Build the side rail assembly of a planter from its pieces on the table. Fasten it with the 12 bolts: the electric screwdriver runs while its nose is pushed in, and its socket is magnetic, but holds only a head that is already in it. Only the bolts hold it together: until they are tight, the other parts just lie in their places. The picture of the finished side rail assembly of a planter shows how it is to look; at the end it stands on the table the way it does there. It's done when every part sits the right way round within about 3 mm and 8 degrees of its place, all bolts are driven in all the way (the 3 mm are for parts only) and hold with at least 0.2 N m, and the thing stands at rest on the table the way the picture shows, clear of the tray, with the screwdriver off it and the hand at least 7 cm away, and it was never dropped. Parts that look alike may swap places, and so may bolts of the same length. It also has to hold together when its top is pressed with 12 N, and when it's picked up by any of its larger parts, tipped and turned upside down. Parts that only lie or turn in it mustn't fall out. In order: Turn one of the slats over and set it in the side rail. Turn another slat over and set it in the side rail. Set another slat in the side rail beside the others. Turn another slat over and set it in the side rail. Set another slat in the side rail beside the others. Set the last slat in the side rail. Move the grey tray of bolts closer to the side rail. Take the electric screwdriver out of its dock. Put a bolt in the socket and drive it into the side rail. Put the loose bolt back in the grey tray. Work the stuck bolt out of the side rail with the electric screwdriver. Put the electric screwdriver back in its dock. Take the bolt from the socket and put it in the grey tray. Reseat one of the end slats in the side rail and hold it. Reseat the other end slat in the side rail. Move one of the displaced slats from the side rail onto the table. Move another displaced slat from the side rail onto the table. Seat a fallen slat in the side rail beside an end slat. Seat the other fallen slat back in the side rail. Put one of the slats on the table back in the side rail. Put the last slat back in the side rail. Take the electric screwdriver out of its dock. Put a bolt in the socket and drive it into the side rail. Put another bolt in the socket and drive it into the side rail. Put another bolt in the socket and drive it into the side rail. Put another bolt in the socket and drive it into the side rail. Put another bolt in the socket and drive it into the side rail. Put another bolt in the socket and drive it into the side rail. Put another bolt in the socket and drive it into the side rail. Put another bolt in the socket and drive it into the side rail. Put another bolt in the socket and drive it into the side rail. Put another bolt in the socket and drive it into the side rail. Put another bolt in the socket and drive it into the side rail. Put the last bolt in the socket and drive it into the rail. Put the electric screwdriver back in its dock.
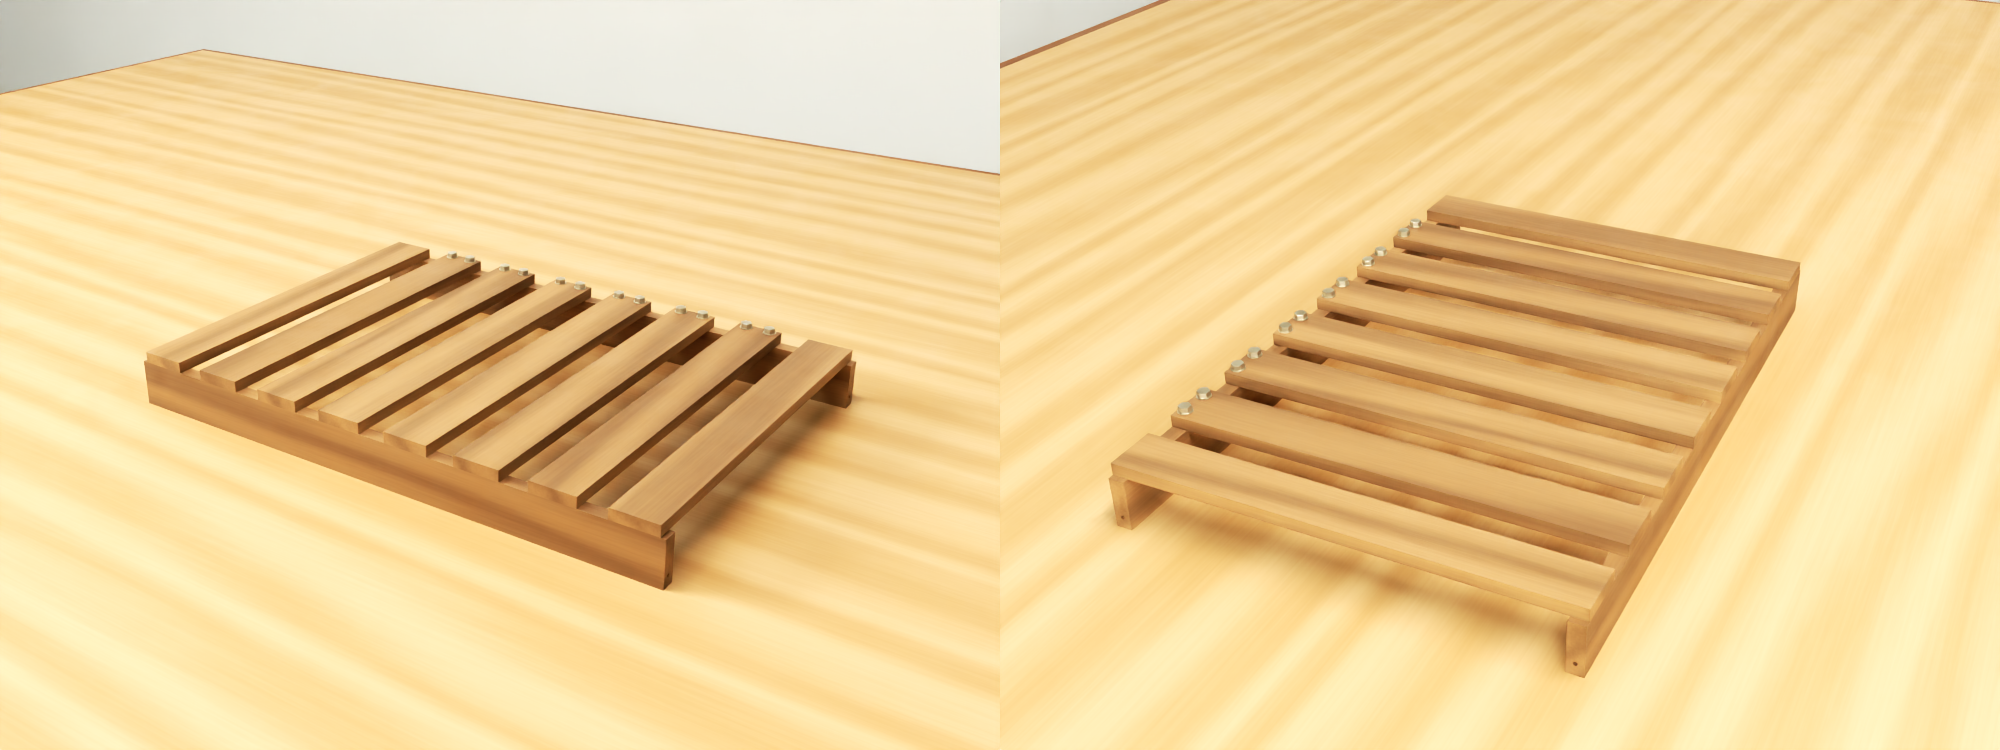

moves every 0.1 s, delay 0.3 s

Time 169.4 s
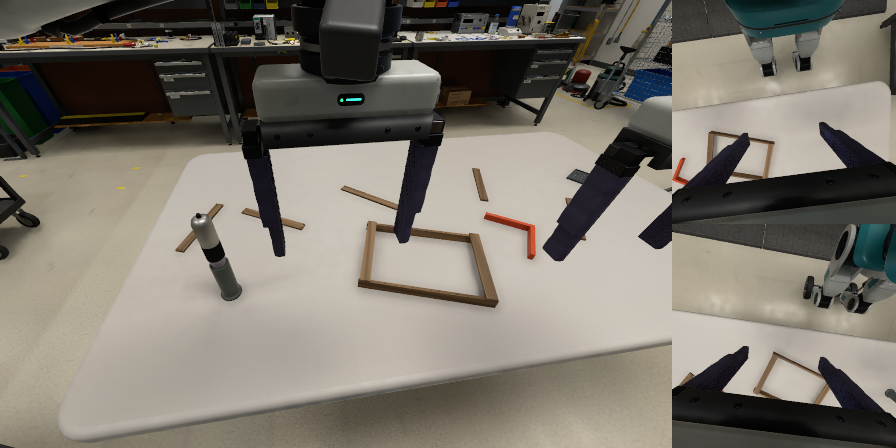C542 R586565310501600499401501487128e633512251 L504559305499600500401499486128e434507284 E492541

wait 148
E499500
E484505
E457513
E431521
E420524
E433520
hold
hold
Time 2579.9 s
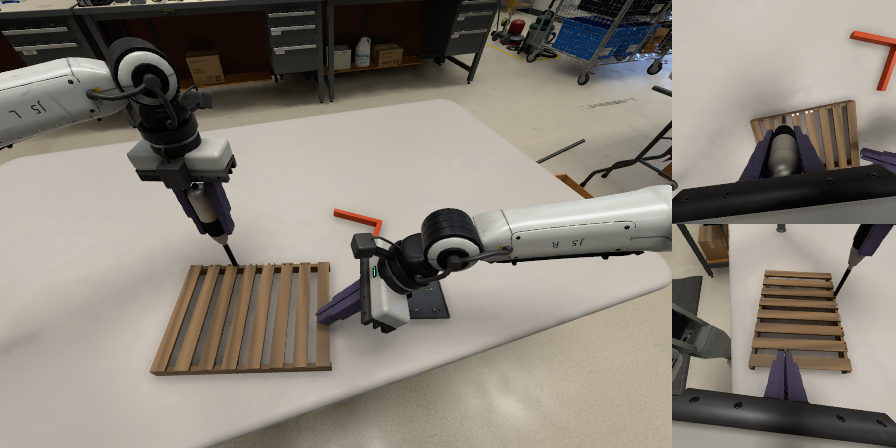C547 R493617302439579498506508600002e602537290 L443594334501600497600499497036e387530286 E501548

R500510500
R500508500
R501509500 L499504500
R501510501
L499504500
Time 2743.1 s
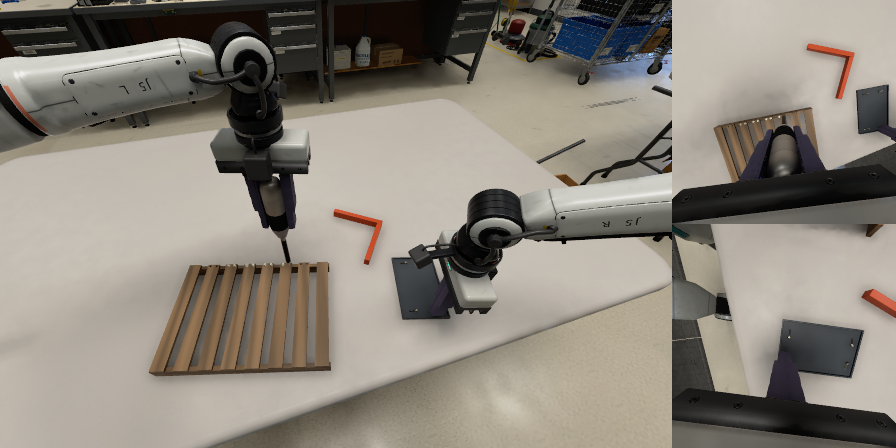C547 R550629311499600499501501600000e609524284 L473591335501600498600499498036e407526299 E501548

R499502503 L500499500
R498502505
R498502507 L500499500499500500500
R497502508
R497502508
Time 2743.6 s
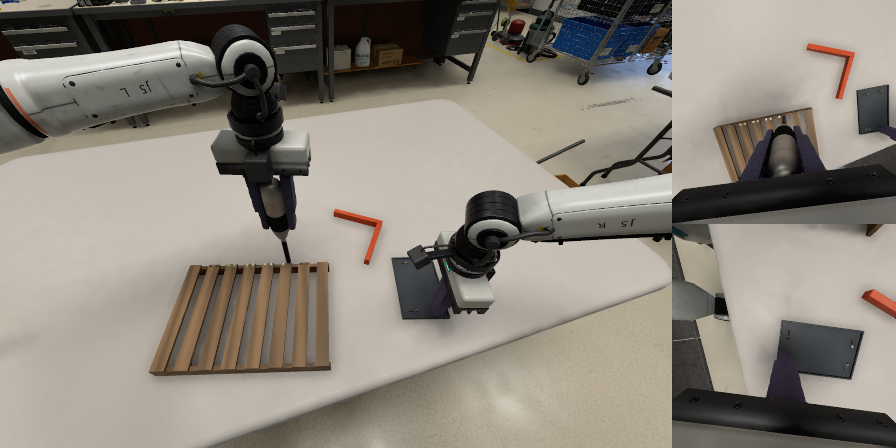C547 R550629312499600499501501600000e608525285 L473592335501600498600499498036e407526299 E501548

R498502506
R499501503
R500499501
R502496500500499500514
R505490499500498500510
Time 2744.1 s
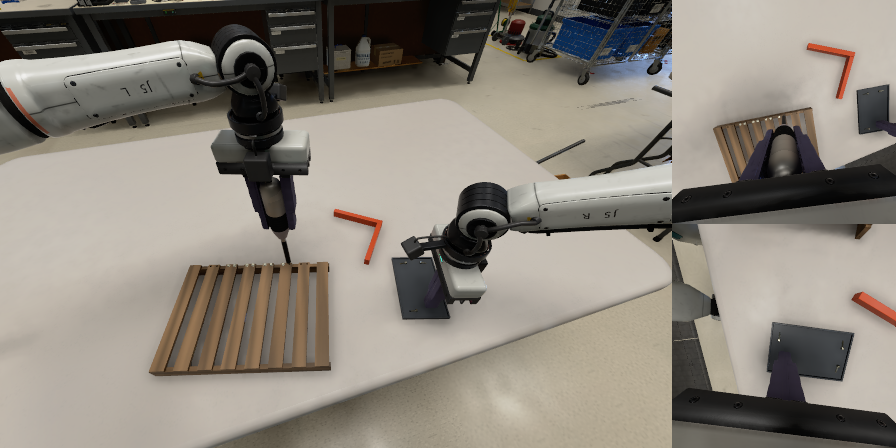C547 R548629315499600499501501600000e606525287 L473592335501600498600498498036e407526299 E501548

R507486499500497500500
R510484499500496500500
R511485499500496500500e509490490
R509489500500497500500
R506493499500498500500
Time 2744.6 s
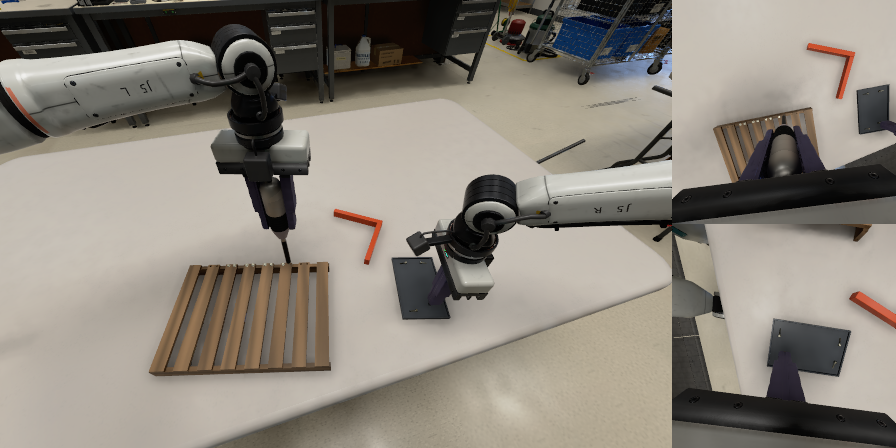C547 R550625316499600499498501600006e608523285 L473592335501600497600498498036e407526299 E501548

hold
R501499500
hold
hold
hold
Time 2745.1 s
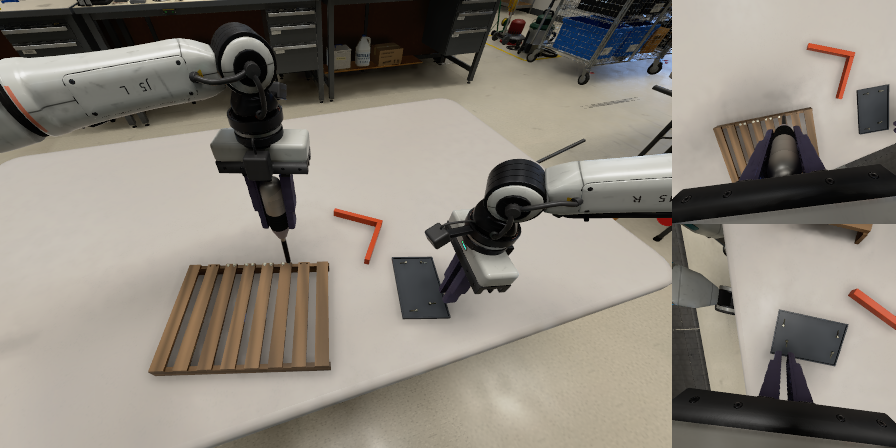C547 R554620315498600500493500600010e612520281 L473591335501600497600499498036e407526299 E501548

hold
hold
hold
hold
hold
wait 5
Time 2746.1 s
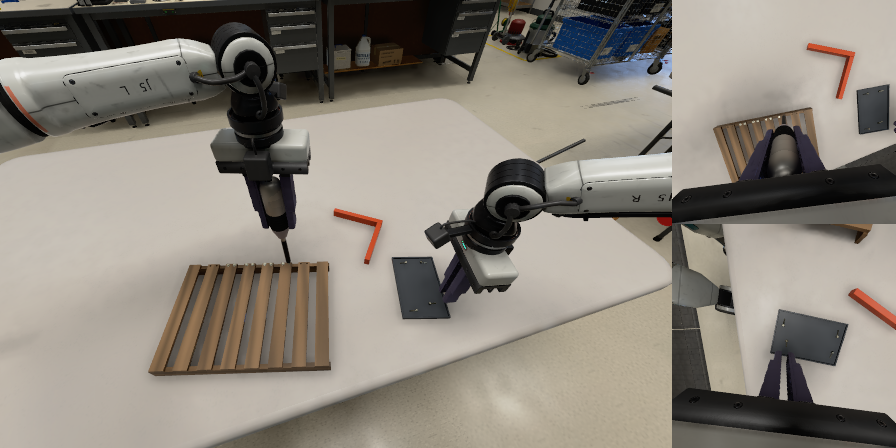C547 R554620315499600499493501600010e612520281 L473591335501600498600499498036e407526299 E501548

hold
hold
hold
hold
hold
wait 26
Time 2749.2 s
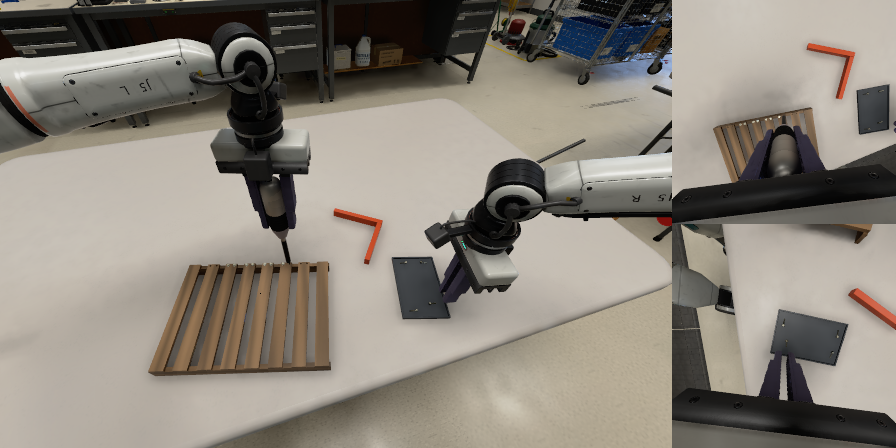C547 R554620315499600499493501600010e612520281 L473591335501600498600499498036e407526299 E501548

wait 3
R500503500500499500500
R498508501500497500500
R497514501500495500500
R496519501500494500500
R497519501500495500500
R498515501
R499509501
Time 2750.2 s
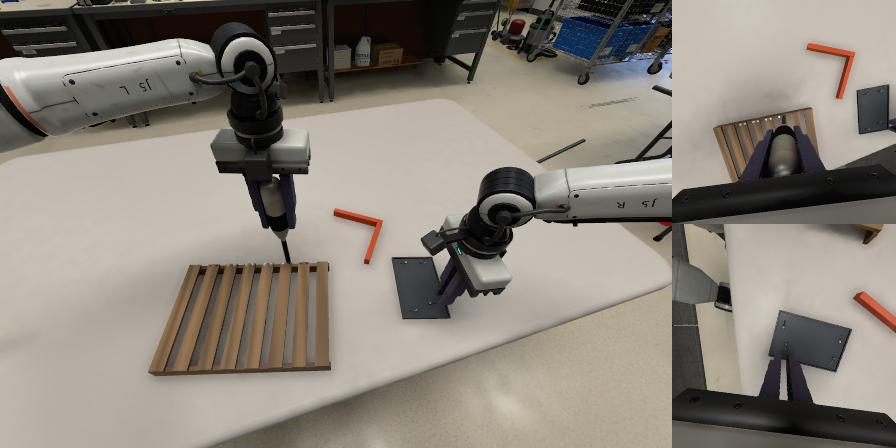C547 R553624316499600499488501599010e610522282 L473591335501600498600498498036e407526299 E501548

R499505500
hold
R500500500
R500500500500499500490
hold
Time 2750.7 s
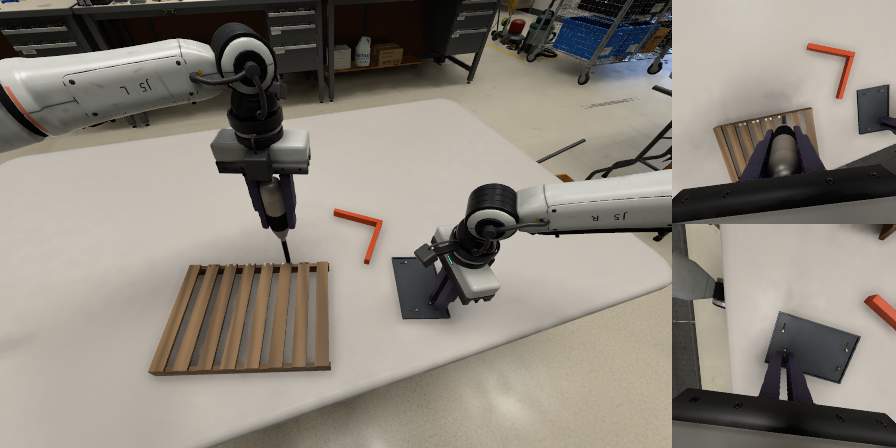C547 R552630316499600499485501599010e608525285 L473591335501600498600499498036e407526299 E501548

hold
hold
hold
hold
hold
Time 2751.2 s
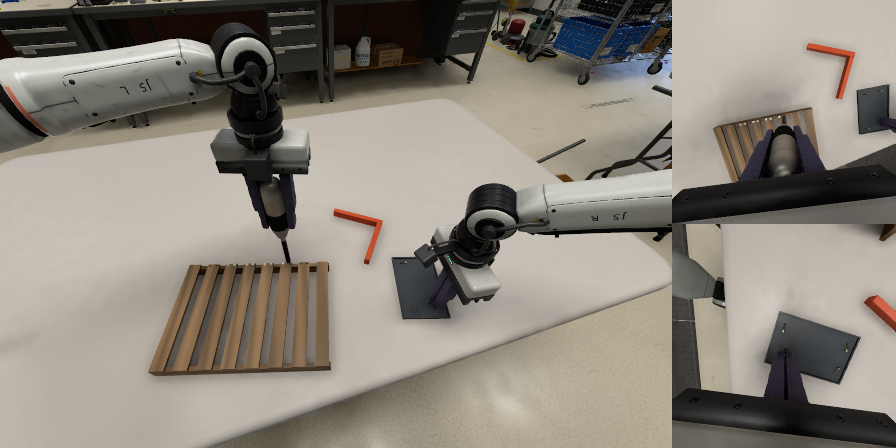C547 R552630316499600499484501599002e608526285 L473591335501600498600498498036e407526299 E501548

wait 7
R500498500 L500500499
R499494499 L500501500
R494489498500501502500 L500503500
R486485496500501504500 L500503499
R475485493500502508500e501494499 L500502499
R461486491499503512500 L500502499
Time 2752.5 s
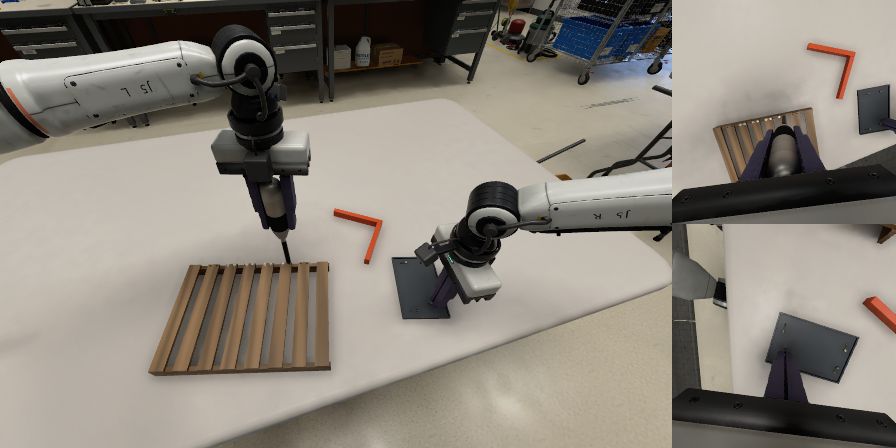C547 R552629316499600499484501599002e608525285 L473592335501600498600498498036e407526299 E501548

R451489491499503515500 L500504499
R446492488499503517500 L500505499
R445492487499503518500
R445492486498503518500e495510505 L500504499
R446491486498504518500
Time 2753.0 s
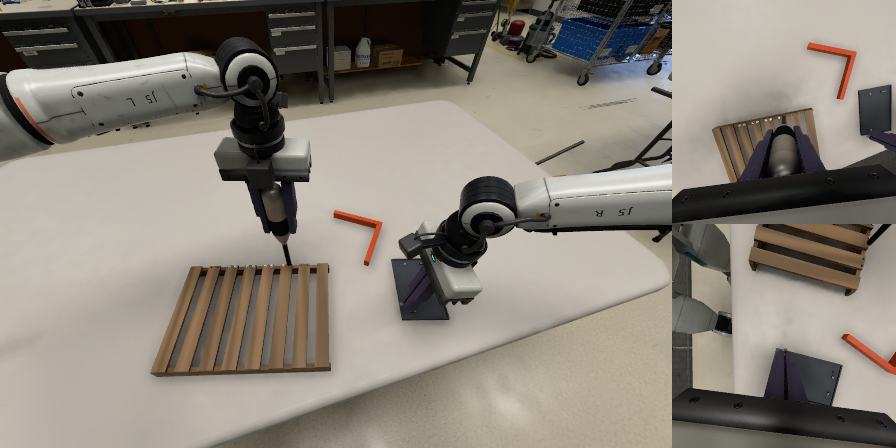C547 R532623312479598499489499599002e608526285 L473595335501600498600499498036e407528299 E501548

R447490487498504518500 L500504499
R451492488498503516500
R459497491498502514500e490514507
R471504493499501510500
R484510497499501506500
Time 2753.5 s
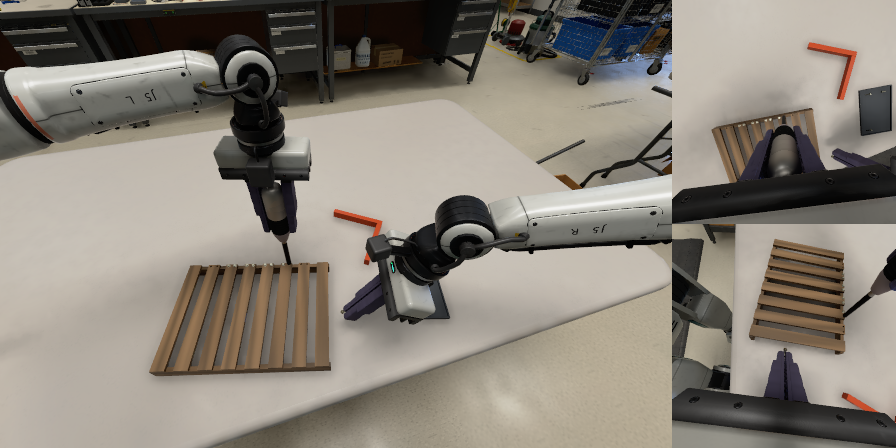C547 R503618304449586498496500600002e604531289 L473594335501600498600499498036e407527299 E501548

R493512499
R497512500500500501500 L500504499
R499511500
R500509501
R502508501
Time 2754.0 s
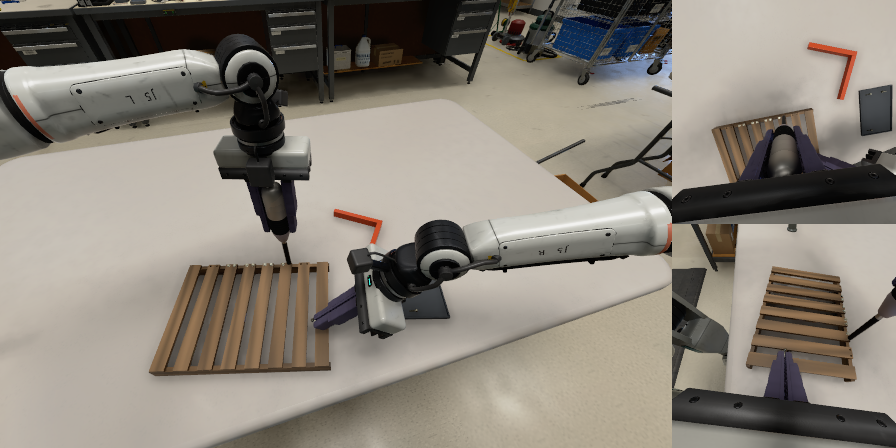C547 R491621302438578497497502600002e600538291 L473594335501600498600499498036e407527299 E501548

R502509501
R502510501 L500504500
hold
hold
hold
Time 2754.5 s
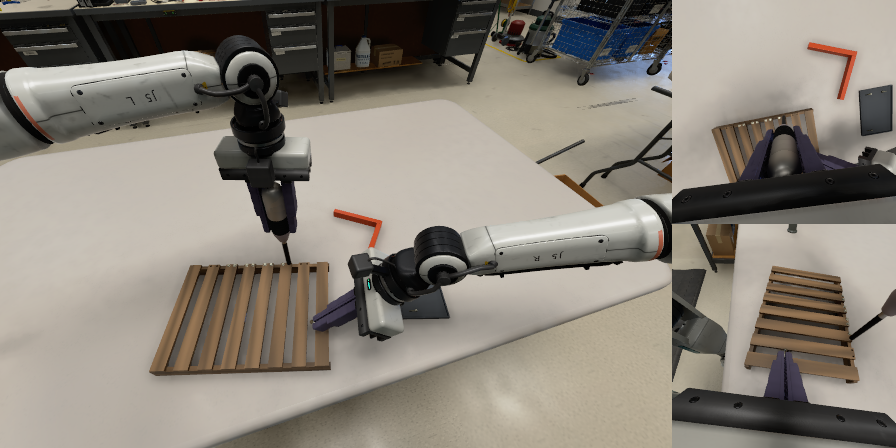C547 R491623302437577497497501600002e600540291 L473594335501600499600499498036e407527299 E501548

L500504500
hold
hold
L500504500
hold
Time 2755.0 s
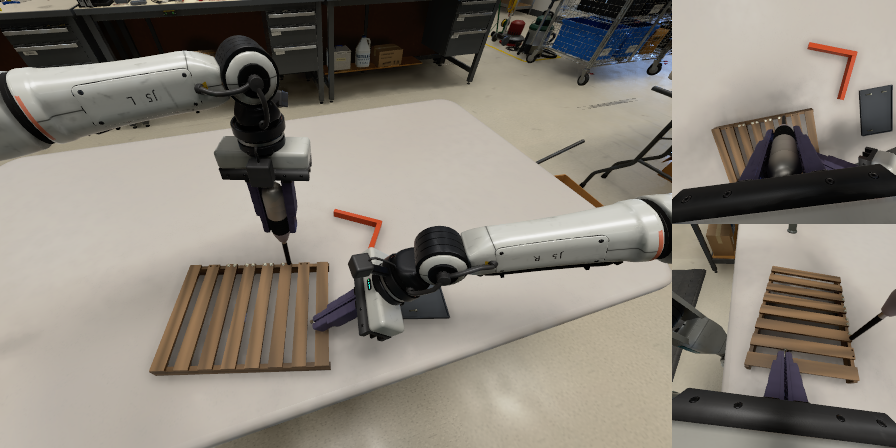C547 R491623302437577497497501600002e600540291 L473594335501600498600499498036e407527300 E501548

hold
hold
L500504500
hold
L500505499
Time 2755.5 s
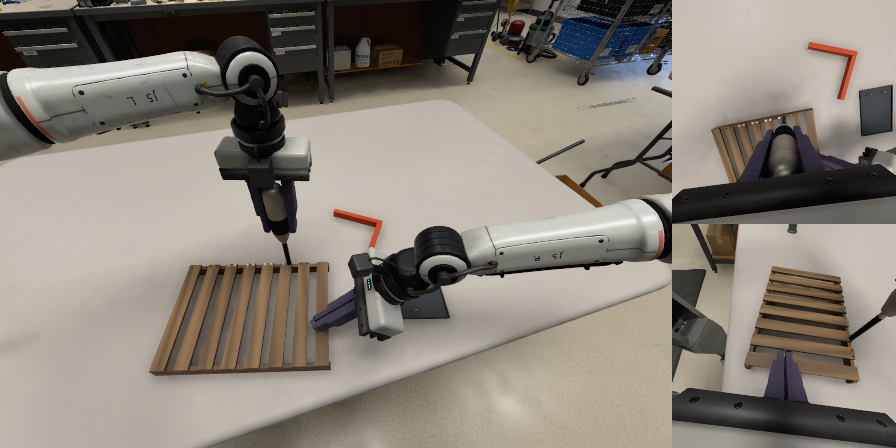C547 R491623302437577497497501600002e600540291 L473594335501600498600499498036e407527300 E501548

hold
hold
hold
hold
hold
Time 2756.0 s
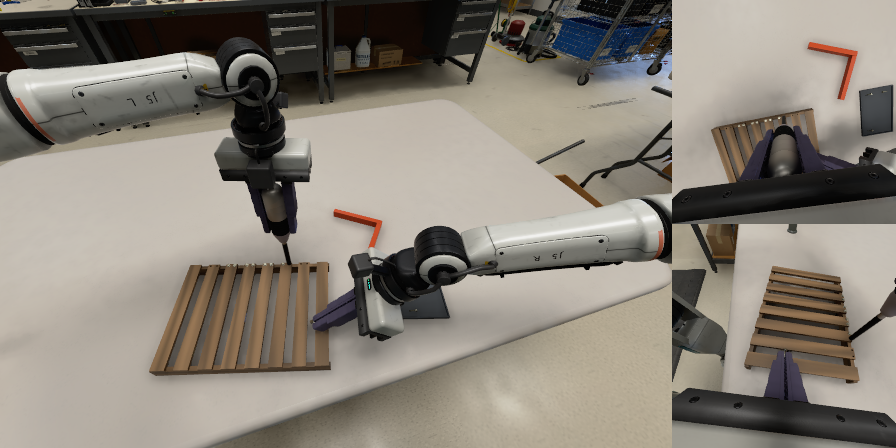C547 R491623302437577497497501600002e600540291 L473594335501600499600499498036e407528300 E501548

hold
hold
hold
hold
hold
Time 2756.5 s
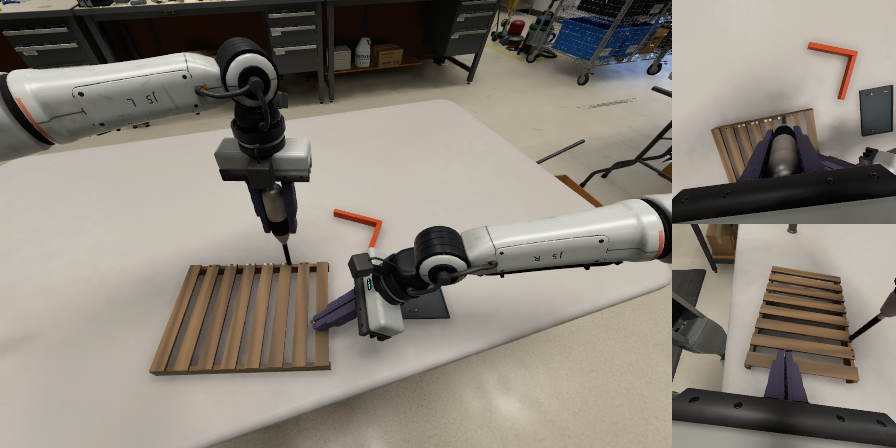C547 R491623302437577497497501600002e600540291 L473595335501600499600499498036e407528300 E501548

hold
hold
L500504500
hold
hold
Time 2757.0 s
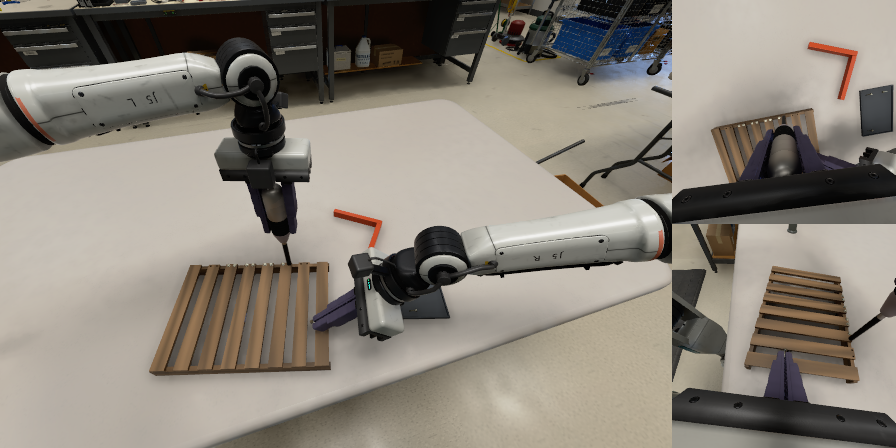C547 R491623302437577497497501600002e600540291 L473595335501600498600499498036e407528300 E501548

hold
L500505499
hold
L500505500
L500505500
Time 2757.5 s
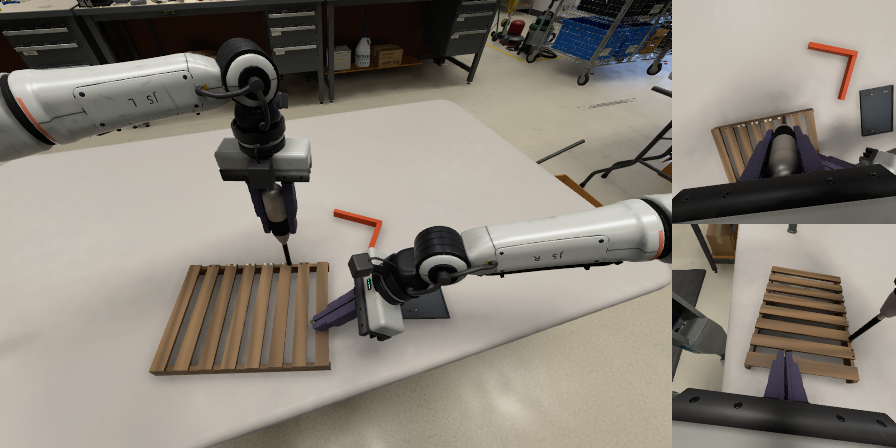C547 R491623302437577497497501600002e600540291 L473595335501600498600499498036e407528300 E501548

hold
L500506499
hold
hold
hold
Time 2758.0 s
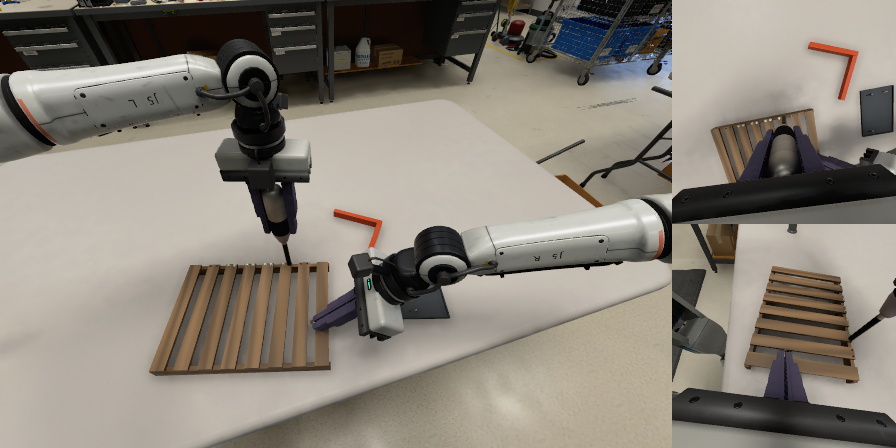C547 R491623302437577497497501600002e600540291 L473595335501600498600499498036e407528300 E501548

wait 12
L500503499
L500500499
L498499499498500498500
L497499500498500497500
L495499500498500494500
L493500499499500492500
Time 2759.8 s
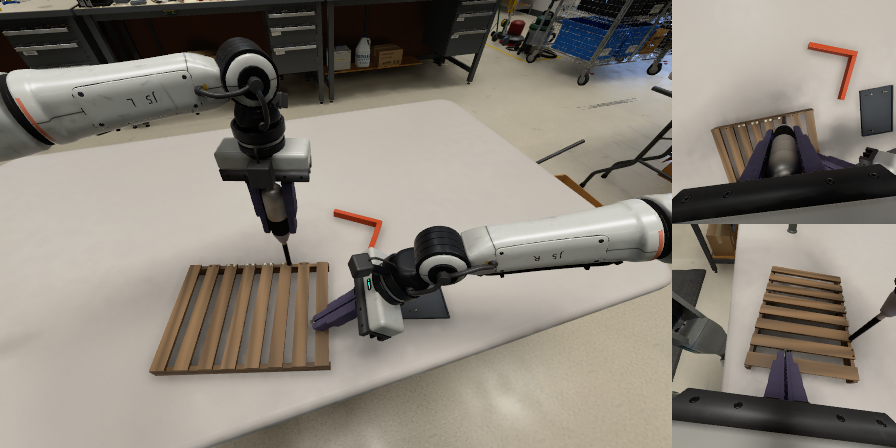C547 R491623302436577497497501600002e600540291 L472594335501600499600499498036e407528299 E501548

L494500499499500493500
hold
hold
hold
hold
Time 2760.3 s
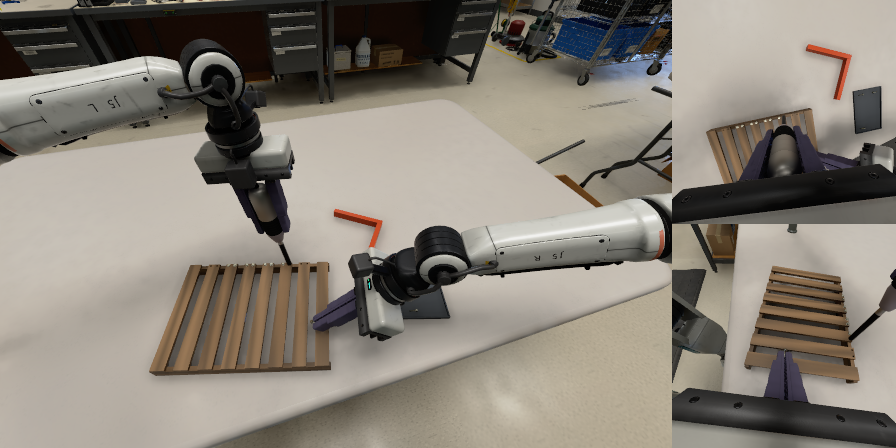C547 R491623302437577497497501600002e600540291 L470594335512599499599488498036e400530296 E501548

hold
hold
hold
hold
hold
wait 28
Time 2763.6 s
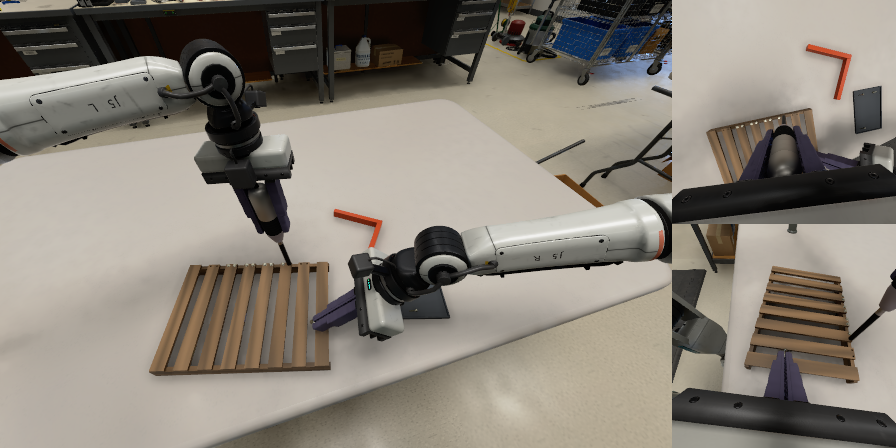C547 R491623302437577497497501600002e600540291 L470594335511599499599489498036e399530296 E501548

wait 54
L500500500
L497500500498501496500
L493500500498501492500
L488501500498500487500
L484502500498500483500
L485502500498500484500
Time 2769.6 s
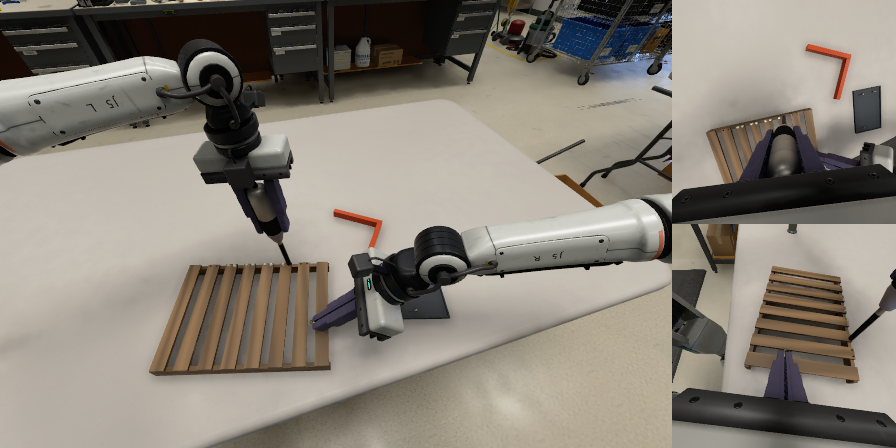C547 R490623302436577497497501600002e600540291 L469594335513599498599487498036e398530295 E501548

L489500499499500487500
R502508501 L494495499499500493500
R502506501 L500490500499501497500
R502504501 L503483506500500496500
R502501501 L506475510500499493500
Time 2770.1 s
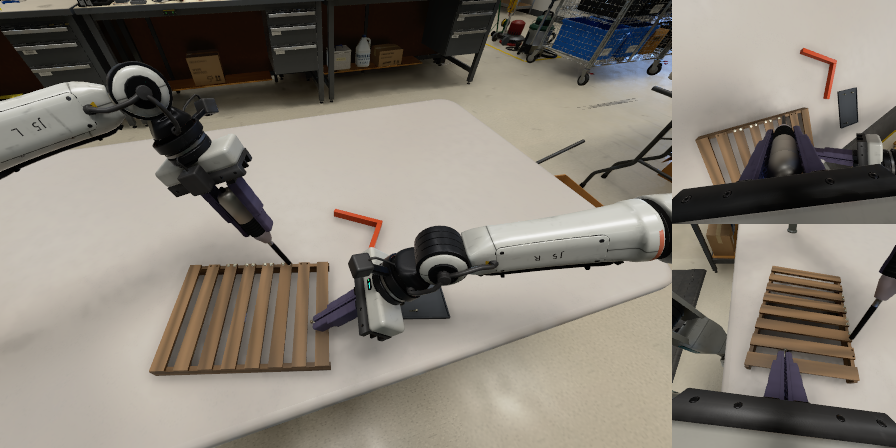C547 R491623302437577497497501600002e600540291 L462595335538592498592462498036e384537284 E501548

R502498501 L507470514501499490500
R501495500 L509469515501500488500
R500492500 L507475513501499489500
R500492501 L505484509501499492500
R501491507500500502500 L502493505
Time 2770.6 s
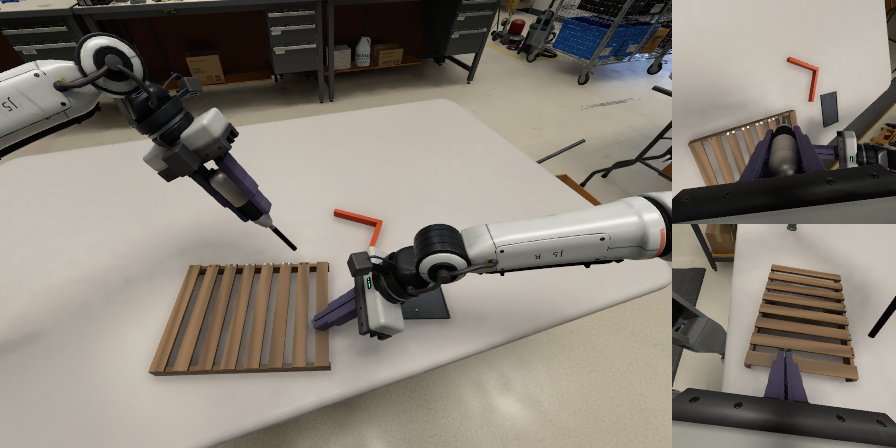C547 R491623302438578497497501600002e600539291 L464585338549587497587451498036e383536283 E501548

R501489515500501505500
R500490526500501508500 L500499500500500499500
R498493535500501510500
R498495542500502511500
R498497545501502512500
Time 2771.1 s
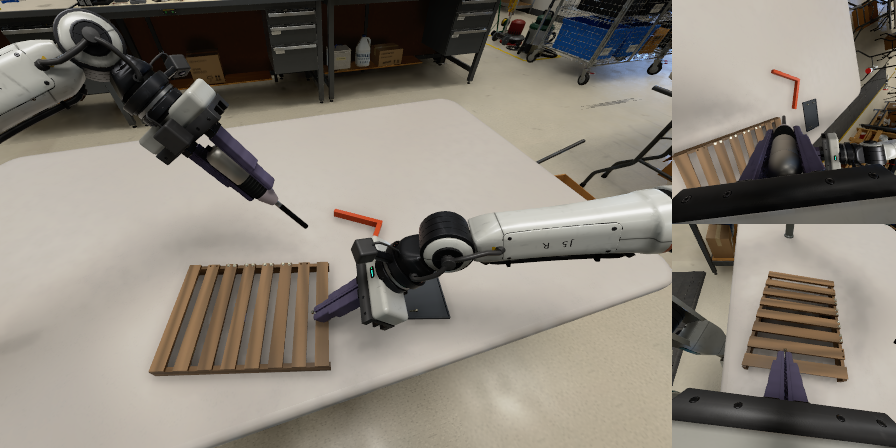C547 R491618305435576498498501600002e602538290 L466577342559581499580441498036e384536283 E501548

R499496546501502513500
R500495546501502512500
R499495542501502511500
R498495536500502510500
R497495527500501508500
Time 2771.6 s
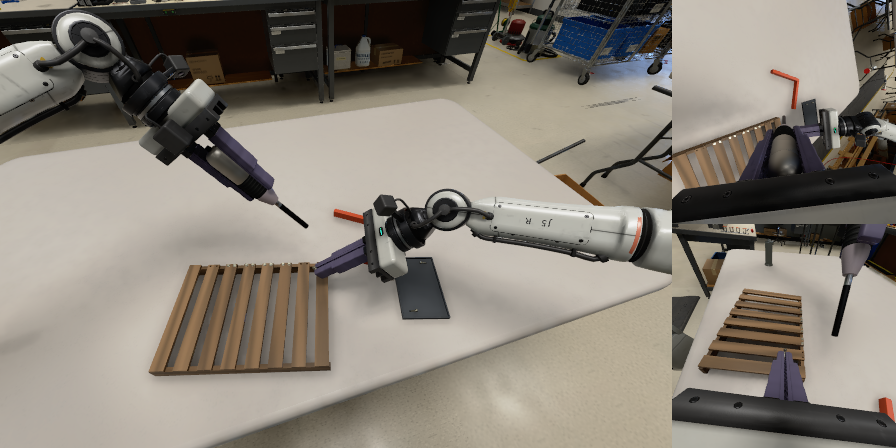C547 R490615328421561499500502600002e602552287 L466577342560580499580440498036e383536283 E501548

R495494518501501505500
R495494509
R496495503
R498497501
hold
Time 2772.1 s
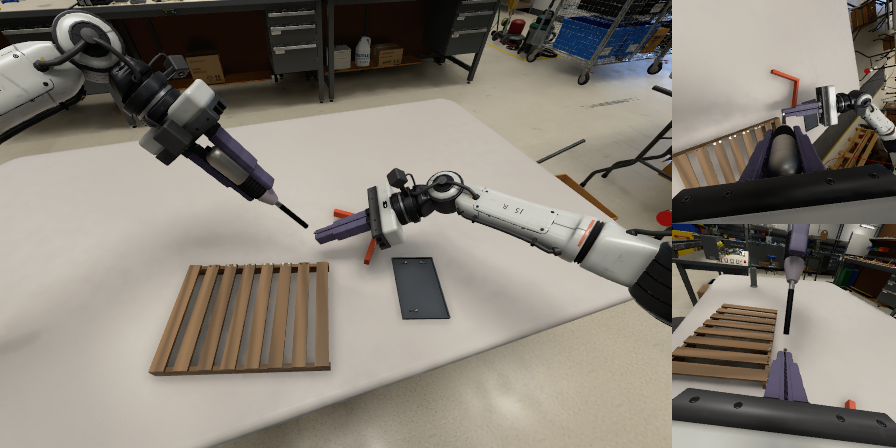C547 R488612345412547501502502600002e595562288 L466577342560580499580440498036e383536283 E501548

hold
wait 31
R500499499
R499497497
R498496496
R496494494
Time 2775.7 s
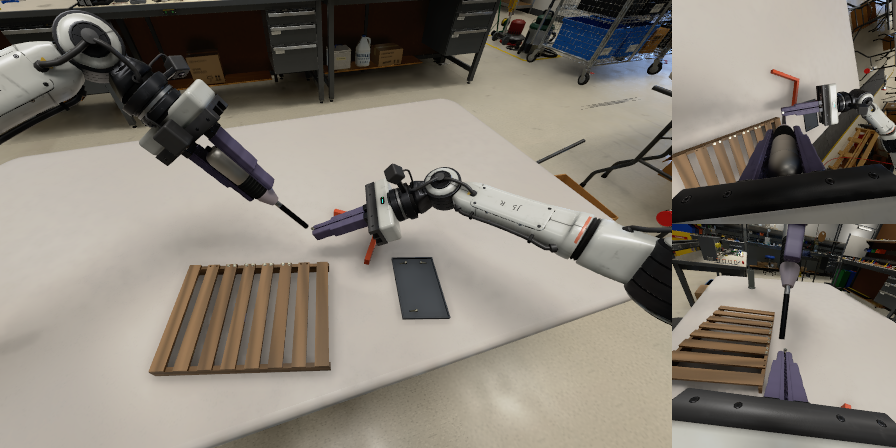C547 R487610346412547501502501600002e594562288 L466577342560580499580440498036e384536283 E501548

R495493495
R496493497
R497495499
R498497499
R498498499
